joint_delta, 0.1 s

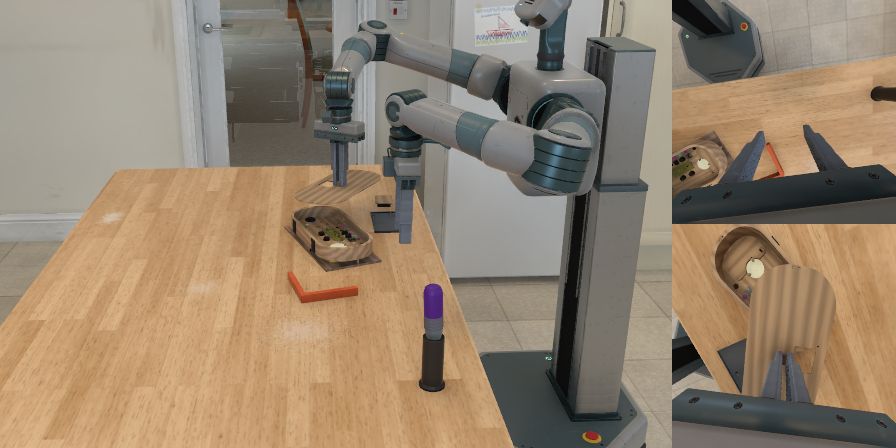R joints 108 28 -107 107 -77 77 17, 567 -98 890, 0 1 -100, 85 -53 0, 7. L joints 112 73 -100 125 -78 95 -128, 454 395 941, 1 0 -100, 0 100 0, 70. Torso joints 591. Base. Camera 646 1947 1562, -3 -93 -36, -100 4 -1

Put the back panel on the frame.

R494468523516499508378499 B500500500
